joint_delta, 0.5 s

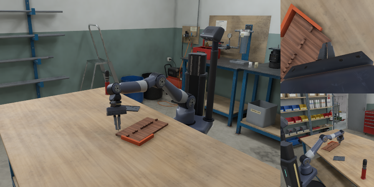R joints 23 60 24 20 86 -67, 710 -191 41, 27 27 -93, 70 -72 -1, 6. Torso joints 247. Base. Camera 1806 550 660, -84 -46 -30, -48 88 0

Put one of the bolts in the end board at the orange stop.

R502503504498487488498
